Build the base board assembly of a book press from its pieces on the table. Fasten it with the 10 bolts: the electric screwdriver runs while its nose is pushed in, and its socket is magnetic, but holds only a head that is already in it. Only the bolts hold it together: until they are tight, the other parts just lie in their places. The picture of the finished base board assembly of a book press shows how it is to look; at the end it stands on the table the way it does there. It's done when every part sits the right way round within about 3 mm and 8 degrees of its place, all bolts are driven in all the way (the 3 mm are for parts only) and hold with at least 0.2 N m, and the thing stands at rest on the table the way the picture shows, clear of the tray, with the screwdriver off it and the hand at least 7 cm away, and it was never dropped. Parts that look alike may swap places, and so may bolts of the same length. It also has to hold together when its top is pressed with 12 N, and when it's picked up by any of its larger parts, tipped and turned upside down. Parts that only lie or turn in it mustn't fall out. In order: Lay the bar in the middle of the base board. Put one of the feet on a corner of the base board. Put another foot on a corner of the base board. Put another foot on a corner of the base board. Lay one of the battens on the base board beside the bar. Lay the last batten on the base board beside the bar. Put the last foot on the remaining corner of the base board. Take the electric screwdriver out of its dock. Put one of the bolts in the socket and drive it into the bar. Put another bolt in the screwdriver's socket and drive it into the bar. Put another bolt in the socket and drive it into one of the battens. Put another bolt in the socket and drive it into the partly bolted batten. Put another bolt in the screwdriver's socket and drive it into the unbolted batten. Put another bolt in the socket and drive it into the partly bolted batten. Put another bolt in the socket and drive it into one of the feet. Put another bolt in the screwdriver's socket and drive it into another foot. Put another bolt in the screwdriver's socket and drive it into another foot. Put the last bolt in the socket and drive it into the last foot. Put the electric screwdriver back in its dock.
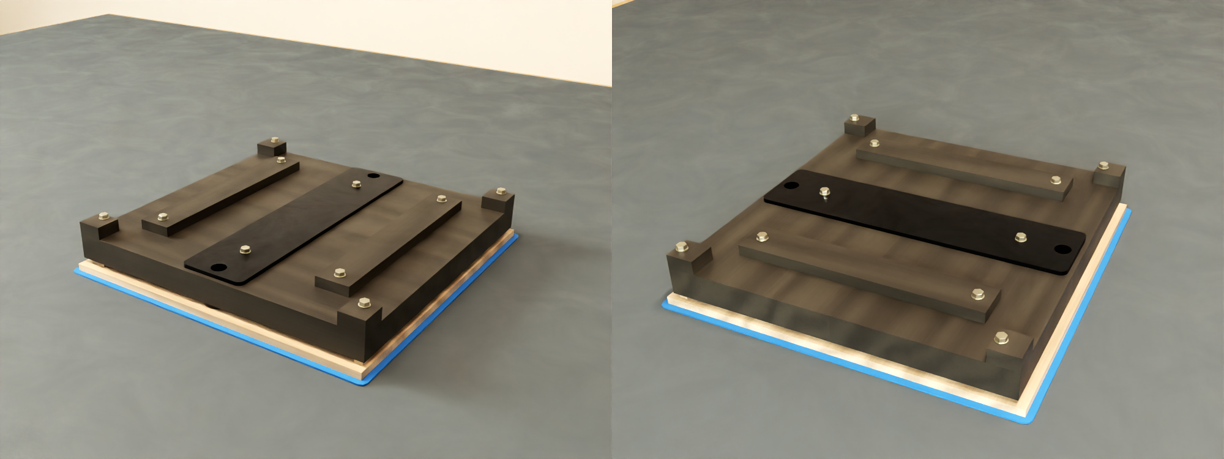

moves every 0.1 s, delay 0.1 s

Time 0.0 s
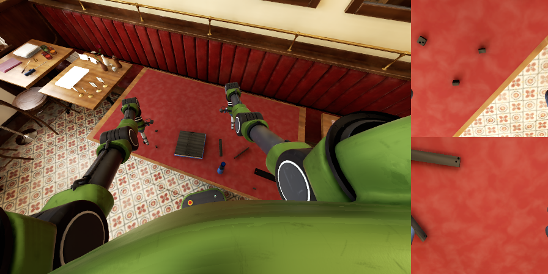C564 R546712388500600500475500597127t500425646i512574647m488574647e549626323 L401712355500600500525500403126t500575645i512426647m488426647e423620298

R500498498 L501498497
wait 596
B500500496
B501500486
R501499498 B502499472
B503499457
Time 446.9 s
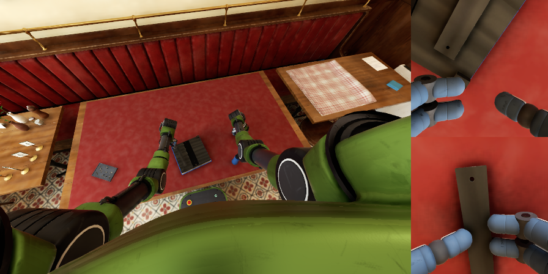C564 R568742370500600500406500535014t500485629i512516631m488516630e554645300 L440730336501600501442501419026t500522630i512479630m488479630e449648267

R499490499
Rt500508496i500493497
Rm500493497
R500498499t500509495
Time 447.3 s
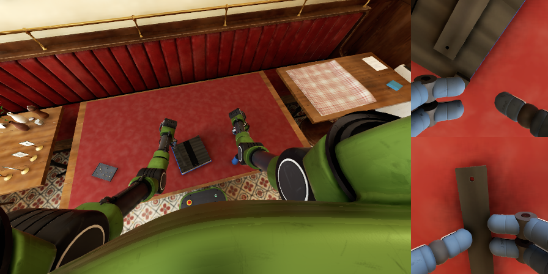C564 R568739370500600500406500535014t500485629i512516631m488516630e554646298 L440730336501600501442501419026t500522630i512479630m488479630e449648267

hold
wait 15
R499499499
R493495497500506500500
R486491495500513500500
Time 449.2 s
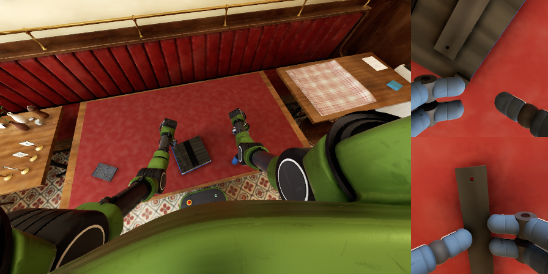C564 R568739370500600500406500535014t500485629i512516631m488516631e554646298 L440730336501600501442501419026t500522630i512479630m488479630e449648267

R473489491500524500500
R463491487500533500500
R454493484500540500500
R451494483499543500500
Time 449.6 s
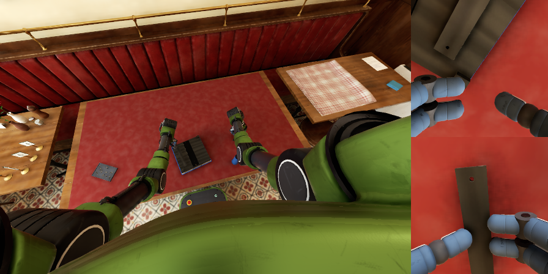C564 R561737368500600501415500552014t500485629i512516631m488516631e552646298 L440730336501600501442501419026t500522630i512479630m488479630e449648267

R450494482500544501500
R450494481501545501500
R450494481503545503500
R451494481505545503500
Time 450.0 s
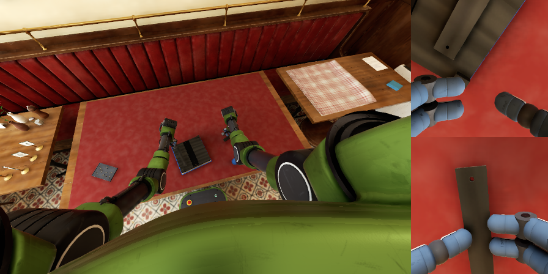C564 R545735363501600502452498588014t500485629i512516631m488516631e548646297 L440730336501600501442501419026t500522630i512479630m488479630e449648267

R451495481503544503500
R451495482499544503500
R450495483496544502500
R450496483494545502500
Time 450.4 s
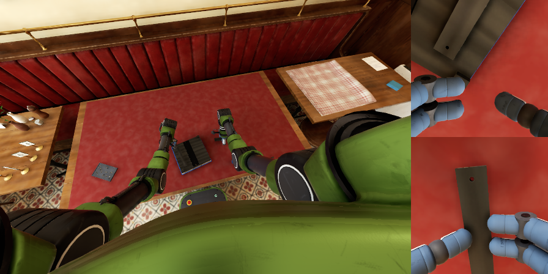C564 R532734358500600506491494599014t500485629i512515631m488516631e547648293 L440730336501600501442501419026t500522630i512479630m488479630e449648267

R450496483495545501500
R450496482497545501500
R449496482499545501500
R449497482500546501500
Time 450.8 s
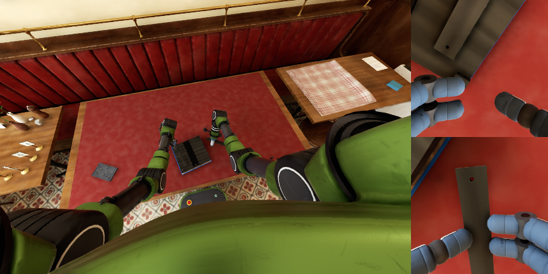C564 R517733353501600501537499593014t500485629i512515631m488515631e545649290 L440730336501600501442501419026t500522630i512479630m488479630e449648267

R449498482500545502500
R451499483500544502500
R460503486500537502500
R471508489500529501500
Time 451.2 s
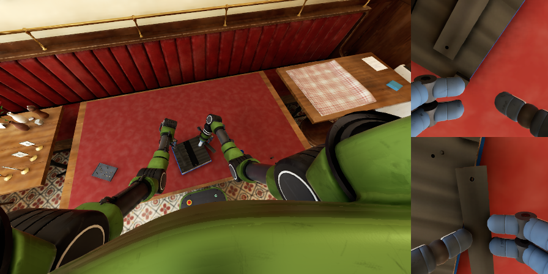C564 R500732347501600500579499561014t500485629i512515631m488515631e545652280 L440730336501600501442501419026t500522630i512479630m488479630e449648267

R483509494500518501500i500493496
hold
hold
hold
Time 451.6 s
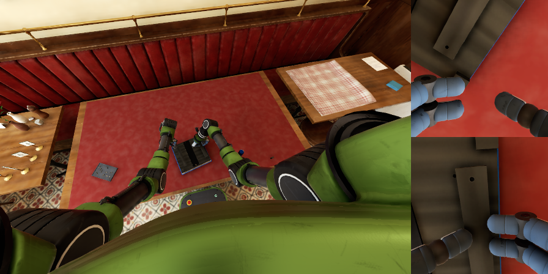C564 R494734345501600499589500545014t500485629i512515630m488515631e545653279 L440730336501600501442501419026t500522630i512479630m488479630e449648267

hold
hold
hold
hold
hold
hold
hold
hold
hold
hold
hold
hold
hold
hold
hold
hold
hold
hold
hold
hold
hold
hold
hold
hold
hold
Ri500493497m500493496
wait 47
R498501497
R494503495
